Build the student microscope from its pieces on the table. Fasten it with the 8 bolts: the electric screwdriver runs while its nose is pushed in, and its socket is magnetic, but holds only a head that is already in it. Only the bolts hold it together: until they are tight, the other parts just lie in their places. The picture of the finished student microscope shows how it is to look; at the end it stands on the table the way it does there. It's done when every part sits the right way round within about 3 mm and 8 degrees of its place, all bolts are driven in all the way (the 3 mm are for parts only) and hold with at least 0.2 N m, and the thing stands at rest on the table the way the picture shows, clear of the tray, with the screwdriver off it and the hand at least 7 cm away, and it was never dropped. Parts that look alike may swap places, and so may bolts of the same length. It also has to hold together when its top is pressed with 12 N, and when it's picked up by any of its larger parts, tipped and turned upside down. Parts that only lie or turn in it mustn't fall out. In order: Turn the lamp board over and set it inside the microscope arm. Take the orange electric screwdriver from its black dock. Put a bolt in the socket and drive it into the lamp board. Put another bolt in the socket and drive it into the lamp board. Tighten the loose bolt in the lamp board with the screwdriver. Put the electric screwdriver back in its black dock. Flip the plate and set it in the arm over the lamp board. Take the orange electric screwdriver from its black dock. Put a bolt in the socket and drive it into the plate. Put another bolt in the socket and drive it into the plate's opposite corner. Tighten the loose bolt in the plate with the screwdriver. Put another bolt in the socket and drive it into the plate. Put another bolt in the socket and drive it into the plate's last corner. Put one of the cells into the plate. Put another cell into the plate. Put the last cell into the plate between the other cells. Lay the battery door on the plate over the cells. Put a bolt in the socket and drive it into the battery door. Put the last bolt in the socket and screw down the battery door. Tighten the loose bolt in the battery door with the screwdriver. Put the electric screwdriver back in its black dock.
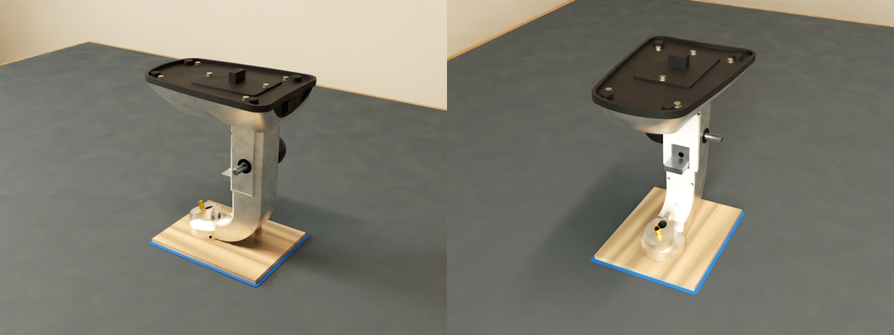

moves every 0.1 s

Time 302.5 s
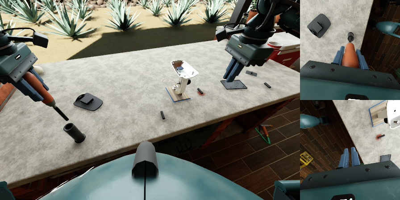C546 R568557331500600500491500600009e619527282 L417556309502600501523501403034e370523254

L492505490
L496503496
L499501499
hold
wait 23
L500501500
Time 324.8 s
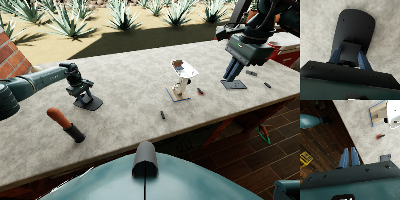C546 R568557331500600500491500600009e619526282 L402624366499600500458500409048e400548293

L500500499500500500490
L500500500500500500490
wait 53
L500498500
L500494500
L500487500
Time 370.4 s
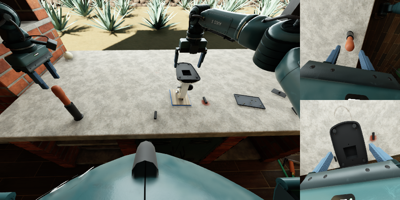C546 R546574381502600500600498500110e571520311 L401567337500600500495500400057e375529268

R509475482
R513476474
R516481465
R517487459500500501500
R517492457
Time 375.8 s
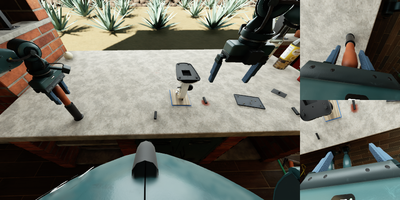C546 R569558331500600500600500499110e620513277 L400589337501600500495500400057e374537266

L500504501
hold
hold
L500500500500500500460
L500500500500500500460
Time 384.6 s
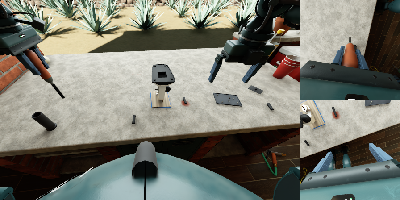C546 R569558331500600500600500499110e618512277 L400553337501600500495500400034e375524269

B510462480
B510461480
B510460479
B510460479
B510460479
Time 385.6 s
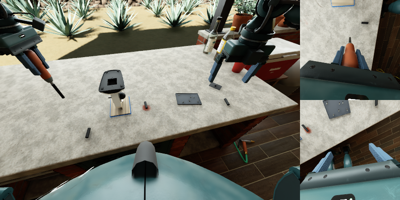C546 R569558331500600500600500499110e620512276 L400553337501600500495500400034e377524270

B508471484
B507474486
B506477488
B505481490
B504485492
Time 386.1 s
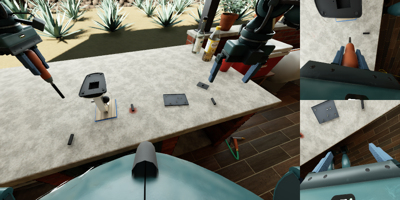C546 R568558331500600500600500499110e619512277 L400553337501600500495500400034e376524270

B503490495
B502494497
hold
hold
hold
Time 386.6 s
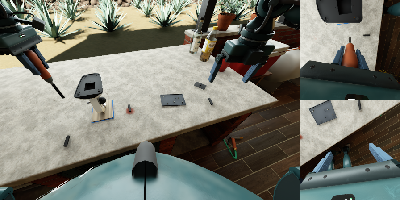C546 R569558331500600500600500499110e620512277 L400553337501600500495500400034e377524271

hold
hold
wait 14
R499501501500498500460
R498503503500494500460
R496508507501488500460
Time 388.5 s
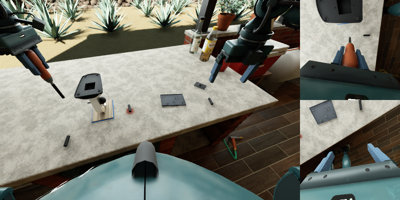C546 R568559332500600500600500503098e619512277 L400553337501600500495500400034e377524271

R494513511501482500460
R492519514502474499460
R489524518502465499460
R487527521502460499460
R485529524502457499460e486507520
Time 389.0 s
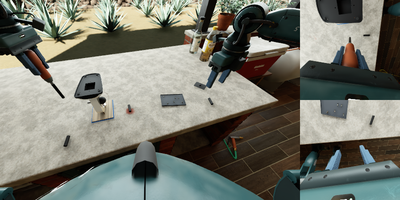C546 R564568339501600502589498545057e615516284 L400553337501600500495500400034e377524271

R485529525503457498460
R485528525503456498465
R484527525502456497500
R484527525502455497500
R484527525503456497500
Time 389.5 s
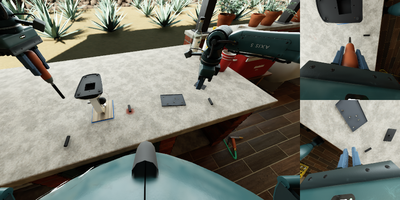C546 R555584352501600506524493597008e606521295 L400554337501600500495500400034e377524270

R484528525503456497500e479511518
R484528526503455496500
R484528526502455495500
R484528525502456495500
R484527526502456495500
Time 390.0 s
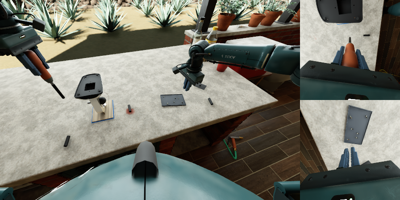C546 R546599365501599511447492584008e594529304 L400554337501600500495500400034e377524270

R486528525503456494500
R487529522503457494500
R490530518502461494500
R493529514501467495500
R495527509501475496500
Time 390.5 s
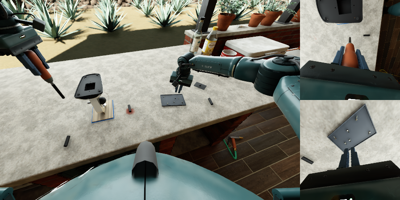C546 R540614376502599515404498528008e581539309 L400554337501600500495500400034e377524270

R497523504502483497500
R499517501501490498500
R500511500
R500505499500499500500
hold
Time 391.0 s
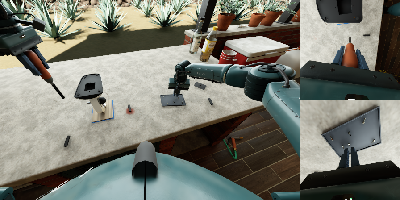C546 R540622377502599516401500511008e578543310 L400554337501600500495500400034e377524270

R500500500
hold
hold
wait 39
R500501500
R500503499
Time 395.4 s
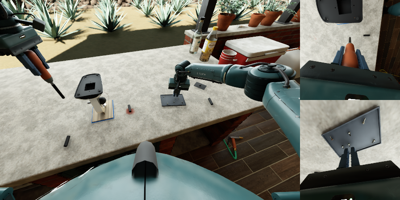C546 R540622377502599516401500512008e578543310 L400554337501600500495500400034e377524270

R499505499
R499506499501499500500
R500505500
R501504500
R500503501
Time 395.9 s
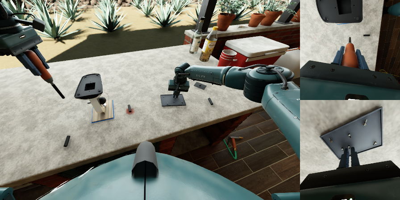C546 R540625377502599517401500511008e578545309 L400554337501600500495500400034e377524270

R500504500
R500503500
R500503500
R500503500
R500500500
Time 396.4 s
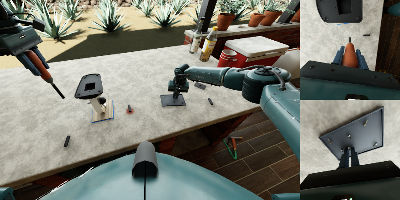C546 R539626377502599517401500511008e577545310 L400554337501600500495500400034e377524271

hold
hold
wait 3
R500500500500500500492
hold
hold
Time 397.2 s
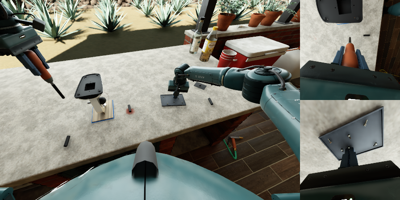C546 R539626377502599517401500511003e577545309 L400554337501600500495500400034e377524270

hold
hold
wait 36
L501498500
R500498500 L503495500500501500500
R500495500 L506491500500503500500e502493502
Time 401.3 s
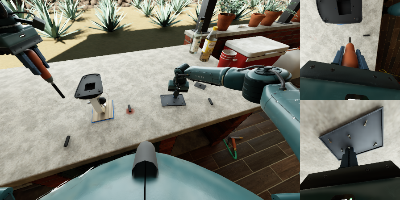C546 R539626377502599517401500511002e577545309 L401553337501600500494500400034e377524271

R500490500500502502500 L510484502500505500500e505486504
R499485499499504504500 L515477503500507500500e508481506
R495481498497507509500 L521470503500509500500e512476508
R489478495494511513500 L526467504500512500500e515472509
R482479491491516519500 L530470505501513500500e518471510
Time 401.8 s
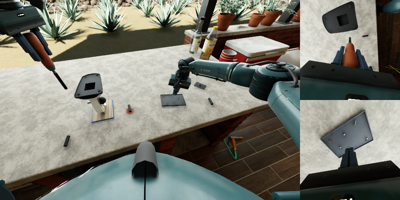C546 R536616375489599512404487524002e581542309 L411539339501600500478500403034e382514274

R473483487488520523500 L535476507501513500500e520471511
R465490484485523525500 L539484508500513500500e522471511
R459494482483523526500 L542489508500513500500e523476512
R457497481480523526500 L545495507500513500500
R457497481478521525500 L547497507501513500500
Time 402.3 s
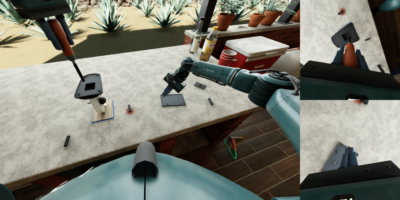C546 R517612366449586496434464566002e584548307 L432534343500600500456500410034e393501281

R456495481475520524500 L549498508500514500500
R457494480474519523500 L550500509500514500500
R458494480473517522500 L549504508500514500500e531495518
R462495481473514520500 L545509508501513500500
R466495483476511518500 L542514508501513500500
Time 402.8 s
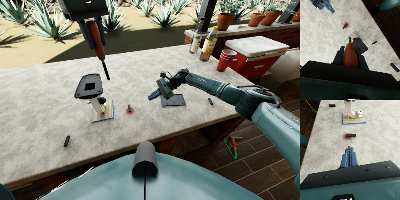C546 R497609357420557483468482593002e579561305 L455535347500600500437500422034e408499291

R472496487480508514500 L541520507500513500500
R481497491486505509500 L540526506500514500500
R489498494491502505500 L538529505500513500500
R495499497496501503500 L536529505500513500500
L535528505500513500500
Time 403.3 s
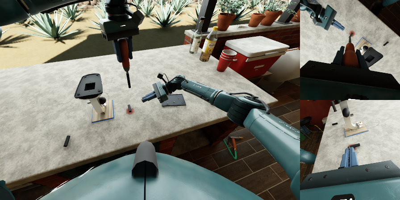C546 R488608353411540479477501597002e576567303 L475549351500600500420500440034e422505300

L531527505501511499500
R501499500 L526525504501509499500
L518521503500506500500
L513516502500504500500
L506511501e505502502
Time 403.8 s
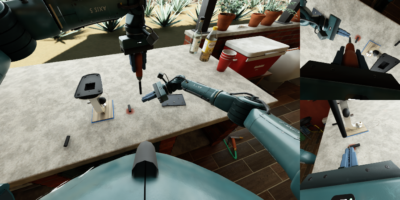C546 R488608353411540479477501597002e576567303 L487561353500600500412500452034e430511304

L502506500
L500502499
hold
hold
hold
L500499500
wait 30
L500501500
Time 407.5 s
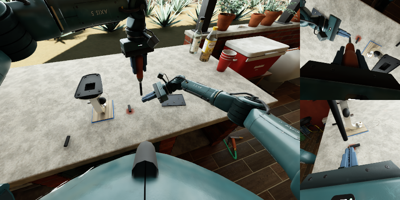C546 R488608353411540479477500597002e576567303 L488563353500600500412501452034e430511304

L500504500
L499506500
L499506501
L499505501
L500505501499500500500
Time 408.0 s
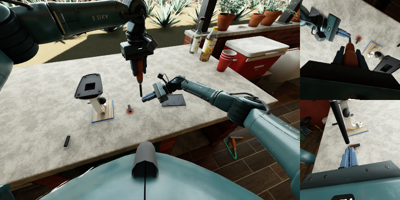C546 R488608353411540479477500597002e576567303 L488566353500600500412501452034e430513304

L500505500
L500505500
L499504500
L499503500
L499502500500500499500
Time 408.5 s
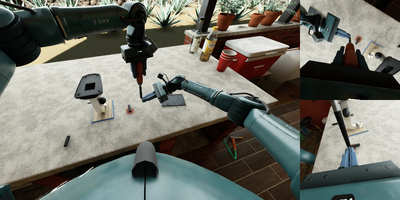C546 R488608353411540479477500597002e576567303 L487569353501600499412500452034e430514305

L500501500
L500501500
L501501500
hold
L500501500
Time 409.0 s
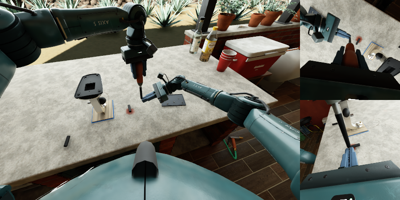C546 R488608353411540479477500597002e576567303 L487570353501600499412501452034e430515305

hold
L500499500
hold
hold
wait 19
L499499500500498500500
